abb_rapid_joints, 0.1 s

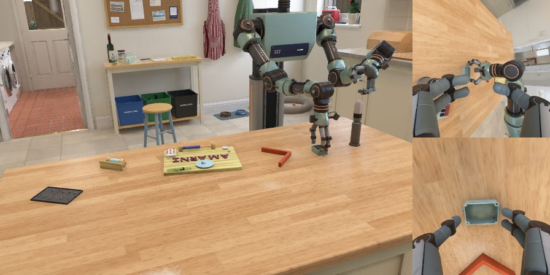R joints 40 -11 57 -8 -97 13, 615 -140 40, 0 0 -100, 99 -13 0, 72, tips 0 -45 145, 12 44 147, -12 44 146. L joints 33 -3 94 48 -97 108, 609 40 266, 28 -77 -57, -18 -63 76, 37, tips 0 28 130, 12 -26 131, -12 -26 131. Torso joints 698. Base. Camera 1844 -1060 617, -89 30 -34, 33 94 -4
T_ROB_R: MoveAbsJ [40.0,-10.8,56.9,-8.2,-97.0,13.2], vmax, fine, tool0;
T_ROB_R: g_MoveTo 72.1;
T_ROB_R: Set_thumb [0.0,-45.2,145.4];
T_ROB_R: Set_index [11.5,43.8,146.6];
T_ROB_R: Set_middle [-11.5,44.2,146.4];
T_ROB_L: MoveAbsJ [33.1,-3.0,94.1,47.8,-96.9,108.4], vmax, fine, tool0;
T_ROB_L: g_MoveTo 36.6;
T_ROB_L: Set_thumb [0.0,27.5,129.5];
T_ROB_L: Set_index [11.5,-26.0,130.8];
T_ROB_L: Set_middle [-11.5,-26.4,131.0];
Set_torso [697.6];
Set_base [0.0,0.0,0.0];

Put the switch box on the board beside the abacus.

T_ROB_R: MoveAbsJ [40.2,-11.1,54.1,-8.3,-94.3,13.8], vmax, fine, tool0;
T_ROB_R: g_MoveTo 72.7;
T_ROB_R: Set_thumb [0.0,-45.1,145.1];
T_ROB_R: Set_middle [-11.5,43.8,146.3];
T_ROB_L: g_MoveTo 36.8;
T_ROB_L: Set_thumb [0.0,27.7,129.6];
T_ROB_L: Set_index [11.5,-26.5,130.7];
T_ROB_L: Set_middle [-11.5,-26.7,130.9];
